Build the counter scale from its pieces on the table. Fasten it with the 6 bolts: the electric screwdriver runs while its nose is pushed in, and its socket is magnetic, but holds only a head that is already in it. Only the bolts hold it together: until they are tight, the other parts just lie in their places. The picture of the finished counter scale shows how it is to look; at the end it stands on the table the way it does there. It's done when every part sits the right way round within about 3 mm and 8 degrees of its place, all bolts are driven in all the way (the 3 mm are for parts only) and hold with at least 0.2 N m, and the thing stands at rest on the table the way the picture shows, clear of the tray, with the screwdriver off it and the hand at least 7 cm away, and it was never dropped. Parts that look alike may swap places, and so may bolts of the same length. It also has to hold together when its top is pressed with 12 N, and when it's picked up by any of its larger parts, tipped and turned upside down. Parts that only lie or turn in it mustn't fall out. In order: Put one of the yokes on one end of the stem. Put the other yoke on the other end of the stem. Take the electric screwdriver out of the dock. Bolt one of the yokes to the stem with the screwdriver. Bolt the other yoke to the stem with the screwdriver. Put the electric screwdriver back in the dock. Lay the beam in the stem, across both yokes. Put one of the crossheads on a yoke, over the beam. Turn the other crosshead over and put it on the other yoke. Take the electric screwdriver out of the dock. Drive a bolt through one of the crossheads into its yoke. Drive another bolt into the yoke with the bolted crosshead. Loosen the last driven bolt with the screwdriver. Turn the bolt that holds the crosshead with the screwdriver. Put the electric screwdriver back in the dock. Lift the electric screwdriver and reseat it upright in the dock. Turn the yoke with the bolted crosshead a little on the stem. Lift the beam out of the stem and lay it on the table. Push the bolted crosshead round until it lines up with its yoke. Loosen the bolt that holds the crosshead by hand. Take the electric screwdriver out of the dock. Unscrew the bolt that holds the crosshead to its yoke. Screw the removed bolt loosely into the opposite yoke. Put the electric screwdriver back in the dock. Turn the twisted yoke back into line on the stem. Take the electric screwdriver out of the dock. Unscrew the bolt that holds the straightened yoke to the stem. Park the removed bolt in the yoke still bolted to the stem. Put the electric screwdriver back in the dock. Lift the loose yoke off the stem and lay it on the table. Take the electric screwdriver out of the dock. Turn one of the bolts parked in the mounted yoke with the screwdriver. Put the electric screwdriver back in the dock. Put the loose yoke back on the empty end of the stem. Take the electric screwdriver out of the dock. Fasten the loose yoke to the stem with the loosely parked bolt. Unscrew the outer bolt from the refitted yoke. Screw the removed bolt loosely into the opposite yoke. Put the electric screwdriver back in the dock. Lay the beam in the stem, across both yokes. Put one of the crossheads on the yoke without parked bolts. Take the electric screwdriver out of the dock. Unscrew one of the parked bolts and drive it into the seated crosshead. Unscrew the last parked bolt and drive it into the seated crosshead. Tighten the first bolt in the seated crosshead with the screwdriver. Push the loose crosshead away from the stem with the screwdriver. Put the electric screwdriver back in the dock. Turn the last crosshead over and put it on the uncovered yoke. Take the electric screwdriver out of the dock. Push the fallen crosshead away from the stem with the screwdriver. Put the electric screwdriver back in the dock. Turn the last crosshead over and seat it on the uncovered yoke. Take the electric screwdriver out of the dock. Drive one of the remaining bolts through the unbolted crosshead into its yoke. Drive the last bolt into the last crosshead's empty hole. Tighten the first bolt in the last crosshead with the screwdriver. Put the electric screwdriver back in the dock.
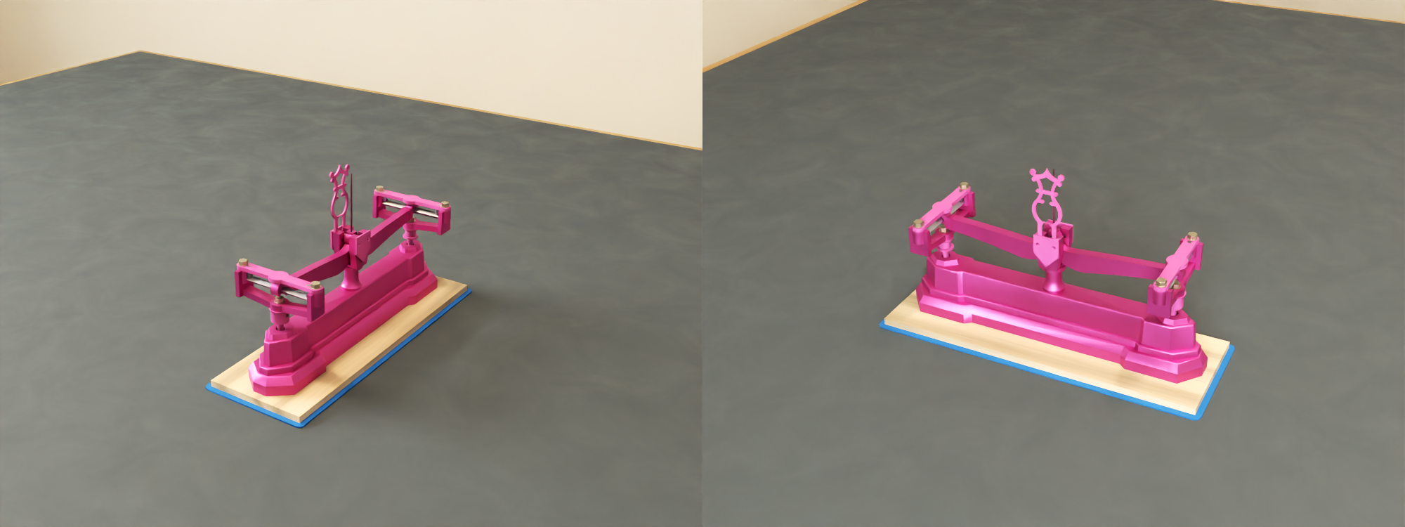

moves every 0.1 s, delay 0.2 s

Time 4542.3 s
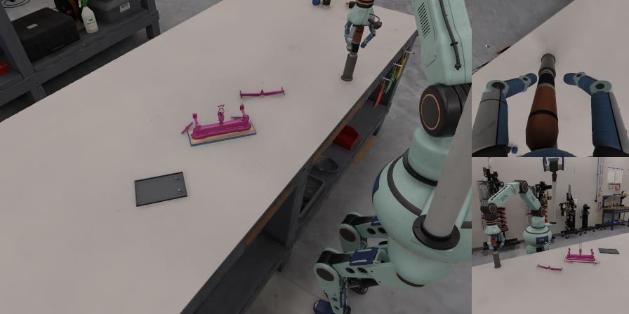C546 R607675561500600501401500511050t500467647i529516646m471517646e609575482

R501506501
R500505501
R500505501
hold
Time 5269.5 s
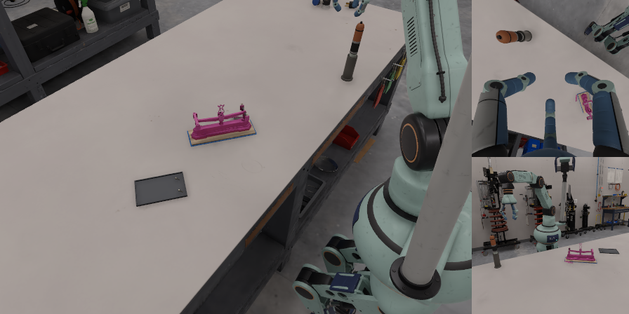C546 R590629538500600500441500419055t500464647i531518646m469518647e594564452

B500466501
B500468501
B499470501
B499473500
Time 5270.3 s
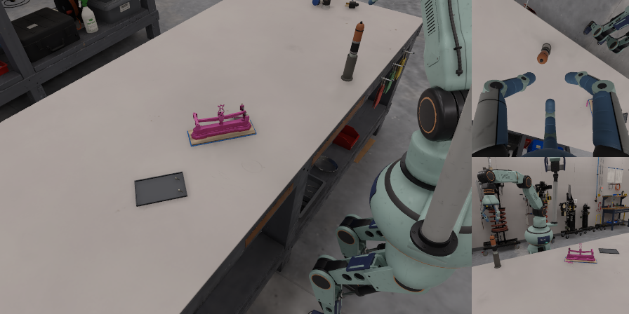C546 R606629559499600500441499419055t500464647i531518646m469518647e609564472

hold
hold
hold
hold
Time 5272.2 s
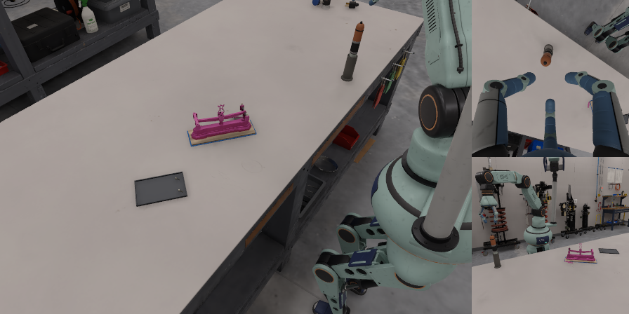C546 R607632559500600500441500419055t500464647i531518646m469518647e609564473

R504523500
R503518500
R502512500
hold
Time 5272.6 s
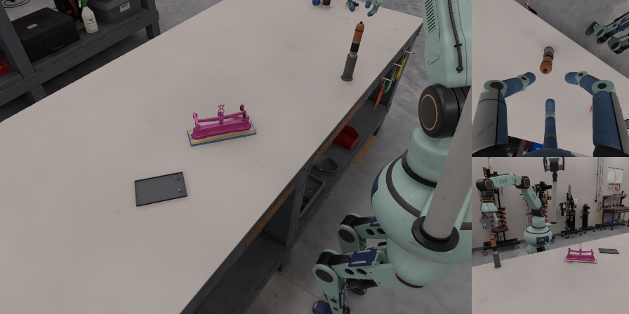C546 R608643560500600500441499419055t500464647i531518646m469518647e610566474

hold
R500500500
hold
hold
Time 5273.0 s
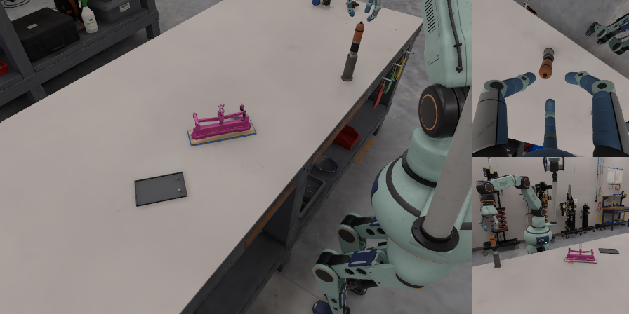C546 R608645560500600500441500419055t500464647i531518646m469518647e610566474

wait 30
Rt500501500i499500500m502499500
R501503502499501500500m501500500
R501508504498501500500
R501516504497500500500t500504499i495497499m505497499
R500524503t500508498i491495498m510494497
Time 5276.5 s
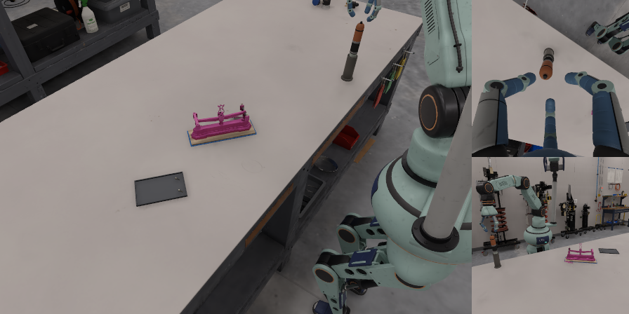C546 R609646561500600498440499420054t500465647i530518646m470517647e610568476

R500530501499500500500t500511497i487493496m513492496
R499534499t500498501i503501501m497502501
R499534498
R500532498t500493502
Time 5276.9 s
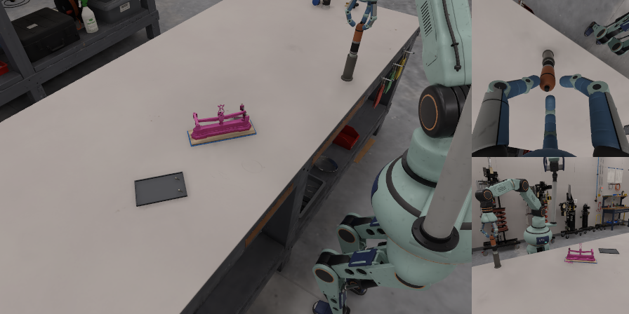C546 R609659561500600496440497420034t500473645i521512644m479512644e610573480

R500527498i503502501m496502501
R500522499t500499500
R501517499
R501512500
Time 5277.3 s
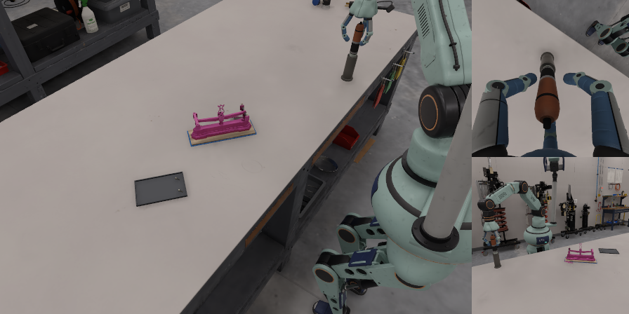C546 R608670560500600496440497420050t500466647i529516646m472516647e609575482

R501506500
R500502500
hold
hold
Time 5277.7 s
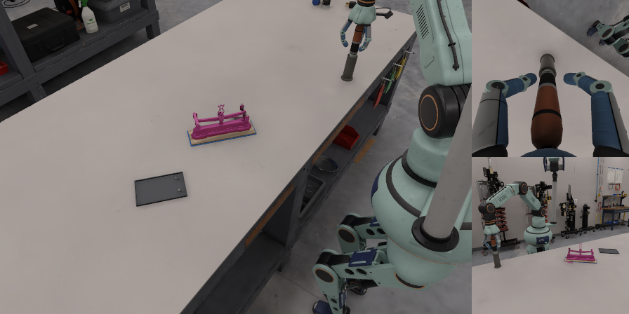C546 R609675560500600496440497420050t500466647i529516647m471516647e609577483

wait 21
R500501500
R500502500
R500503499
R499503499
R499504499
R500504500
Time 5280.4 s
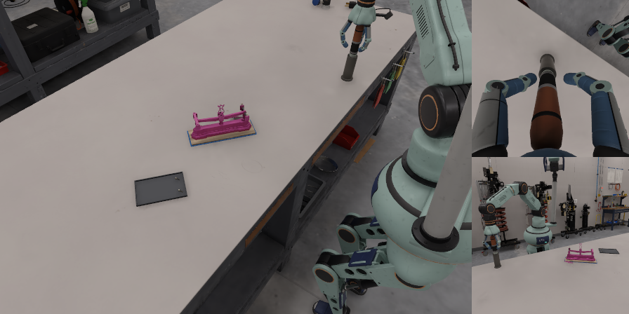C546 R609676560500600496440497420050t500466647i529516647m471516647e609577483

R500504500
R500504500
R500504500
R500504500t500501500i499499500m502499500
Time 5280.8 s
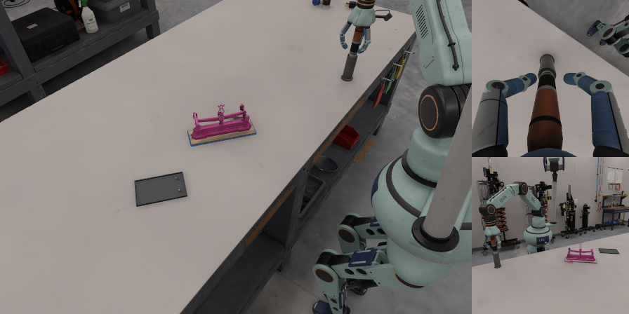C546 R608677560500600496440497420050t500466647i529516647m471516647e609577483

Rt500509497i489494496m512493496
Rt500519493i476487489m524486489
Rt500526489i469483482m530483482
Rt500519492i481489489m519489489
Rt500519492i486490492
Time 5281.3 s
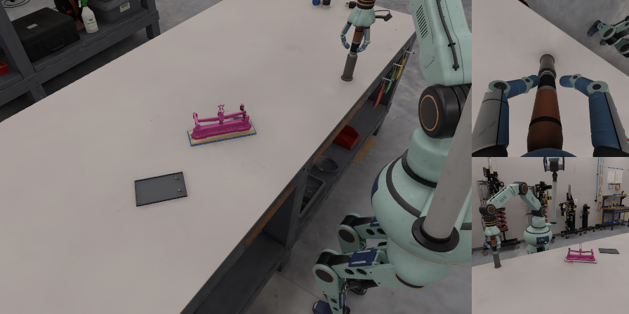C546 R609677560500600497440497420028t500473644i518510643m483510643e609578483

Rt500523489i481487488m522486486
Rt500525487i479486485m524485483
Rt500526486i478485484m524485482
hold
Rm524484482
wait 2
Ri479485484
R499503499
R499501499
R499498499
R499493499
R499486499m523484482
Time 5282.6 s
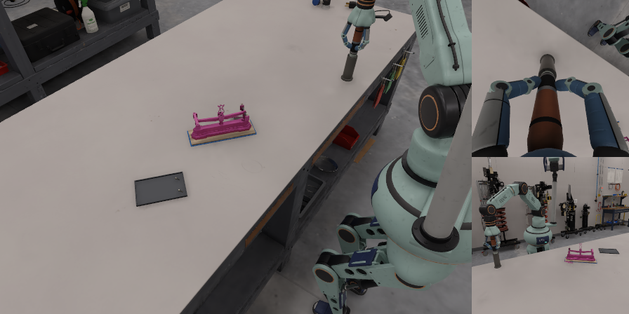C546 R609677560500600497440497420022t500475644i513508641m486509642e609577483

R500478500m522483482
R500472501501500500500
R500467500
R501464500501500500500i478485484
